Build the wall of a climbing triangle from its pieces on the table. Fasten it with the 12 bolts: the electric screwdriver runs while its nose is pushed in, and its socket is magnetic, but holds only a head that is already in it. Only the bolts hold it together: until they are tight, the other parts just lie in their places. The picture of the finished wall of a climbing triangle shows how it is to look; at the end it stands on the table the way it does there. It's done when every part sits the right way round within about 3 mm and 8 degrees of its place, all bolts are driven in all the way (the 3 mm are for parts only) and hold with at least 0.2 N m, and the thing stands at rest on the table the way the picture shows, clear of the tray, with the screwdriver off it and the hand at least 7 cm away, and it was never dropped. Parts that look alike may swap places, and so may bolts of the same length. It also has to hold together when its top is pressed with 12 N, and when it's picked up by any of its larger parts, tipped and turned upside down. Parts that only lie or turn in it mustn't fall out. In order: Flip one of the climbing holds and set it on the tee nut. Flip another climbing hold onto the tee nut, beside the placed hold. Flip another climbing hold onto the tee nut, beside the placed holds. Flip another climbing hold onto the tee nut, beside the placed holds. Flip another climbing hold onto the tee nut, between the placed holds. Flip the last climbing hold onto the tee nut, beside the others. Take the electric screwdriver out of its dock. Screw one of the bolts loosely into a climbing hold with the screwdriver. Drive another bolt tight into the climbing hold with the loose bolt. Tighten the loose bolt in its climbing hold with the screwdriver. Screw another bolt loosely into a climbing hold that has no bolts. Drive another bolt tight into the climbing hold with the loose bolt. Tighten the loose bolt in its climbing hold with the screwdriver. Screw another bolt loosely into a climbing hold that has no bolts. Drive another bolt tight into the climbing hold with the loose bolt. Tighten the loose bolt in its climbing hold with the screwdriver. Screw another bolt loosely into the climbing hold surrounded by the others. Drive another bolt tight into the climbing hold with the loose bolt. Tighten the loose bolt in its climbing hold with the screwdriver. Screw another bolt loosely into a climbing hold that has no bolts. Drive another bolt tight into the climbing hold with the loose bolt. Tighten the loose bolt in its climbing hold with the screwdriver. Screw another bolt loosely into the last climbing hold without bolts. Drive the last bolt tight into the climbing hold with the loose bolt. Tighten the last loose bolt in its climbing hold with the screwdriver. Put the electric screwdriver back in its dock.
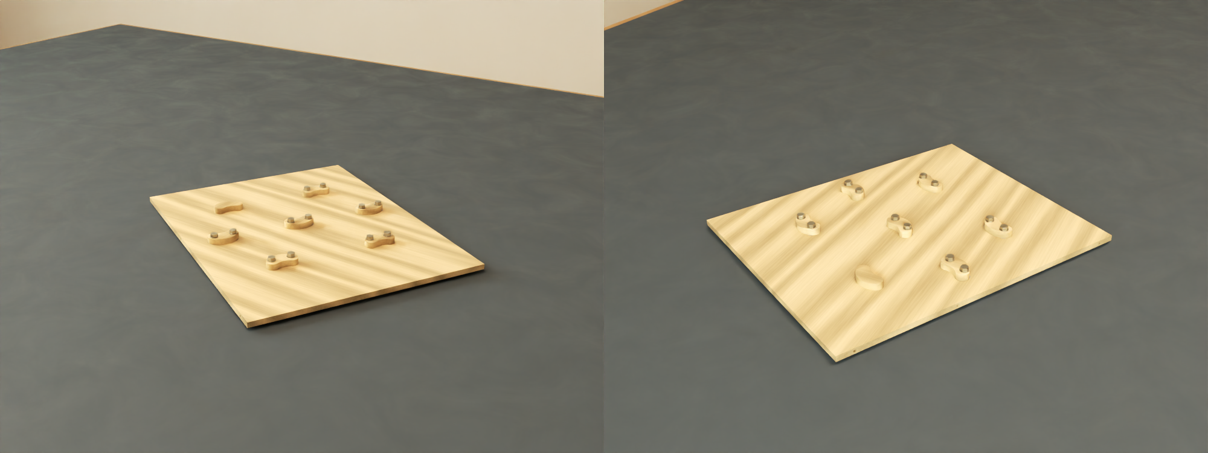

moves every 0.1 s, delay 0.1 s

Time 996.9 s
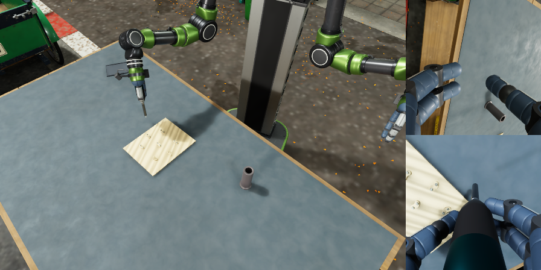C551 R436704465499600500484500599021t500480644i512520646m488517646e498666537 L651682394469584455449445434026t500522646i512479647m488479647e623668493

R542499443499503500500
R542500443499504500500
R541499443499504500500
R540499444499504500500
R540499443499504500500
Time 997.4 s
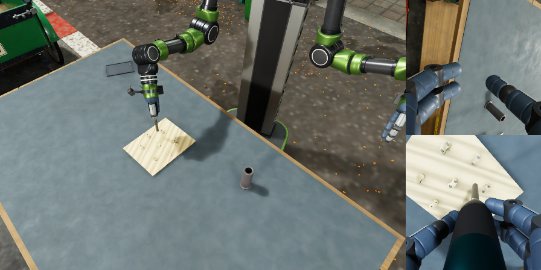C551 R451705442499600500489500599021t500480644i512520646m488517646e500665530 L651682394469584455449445434026t500522646i512479647m488479647e623668493

R539501447
R536502452499503500500
R529503462
R520505475499502500500
R512504486
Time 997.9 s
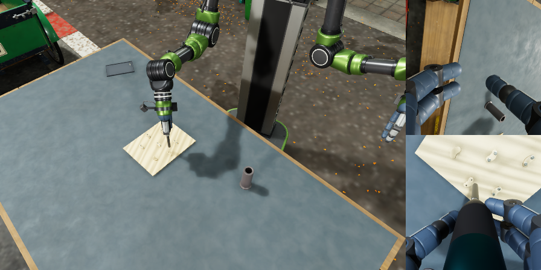C551 R465706423499600500492500600021t500480644i512520646m488517646e501662519 L651682394468584455449445433026t500522646i512479647m488479647e623668493

hold
hold
hold
hold
hold
hold
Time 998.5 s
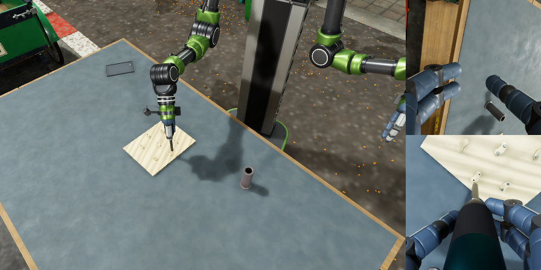C551 R467707420499600499493501600021t500480644i512520646m488517646e501662517 L651682394468584455449445434026t500522646i512479647m488479647e623668493

hold
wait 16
R499499501
R499500500
R498502500
R497503500
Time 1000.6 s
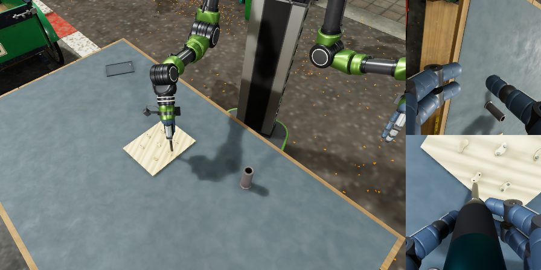C551 R467707420499600499493501600021t500480644i512520646m488517646e501662517 L651682394468584455449445434026t500522646i512479647m488479647e623668493

R497503500
R497503500
R498502499
R498503500
R499502500
